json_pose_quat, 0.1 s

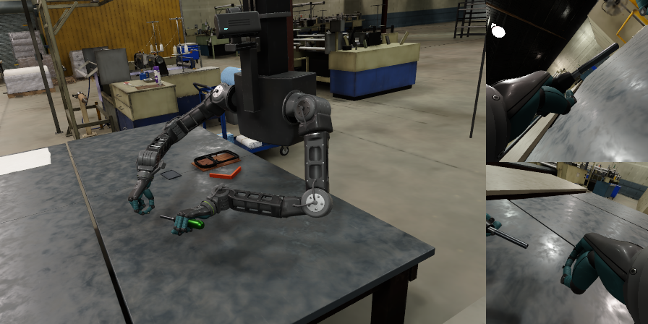R 544 -158 102, -6 33 -94, 98 18 0, 0, tips 18 39 106, 19 52 108, 7 44 65, -10 42 59. L 545 75 94, 68 18 -71, -73 2 -68, 0, tips 35 -64 103, 20 -38 67, 5 -37 67, -9 -35 60. Base. Camera 1036 1059 772, -59 -72 -36, -75 65 -8
{"right": {"position": [0.544, -0.158, 0.102], "rotation": [0.130, -0.632, -0.756, -0.112], "gripper": 0.000, "thumb": [0.018, 0.039, 0.106], "index": [0.019, 0.052, 0.108], "middle": [0.007, 0.044, 0.065], "ring": [-0.010, 0.042, 0.059]}, "left": {"position": [0.545, 0.075, 0.094], "rotation": [0.322, -0.672, 0.637, -0.198], "gripper": 0.000, "thumb": [0.035, -0.064, 0.103], "index": [0.020, -0.038, 0.067], "middle": [0.005, -0.037, 0.067], "ring": [-0.009, -0.035, 0.060]}, "base": [0.000, 0.000, 0.000]}

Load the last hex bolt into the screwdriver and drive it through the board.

{"right": {"rotation": [0.139, -0.632, -0.755, -0.100], "thumb": [0.019, 0.042, 0.104], "index": [0.020, 0.049, 0.106], "middle": [0.007, 0.044, 0.066], "ring": [-0.010, 0.042, 0.058]}, "left": {"position": [0.545, 0.058, 0.092], "rotation": [0.318, -0.673, 0.637, -0.198], "thumb": [0.034, -0.065, 0.103], "index": [0.022, -0.047, 0.056], "middle": [0.005, -0.046, 0.059], "ring": [-0.010, -0.042, 0.054]}}
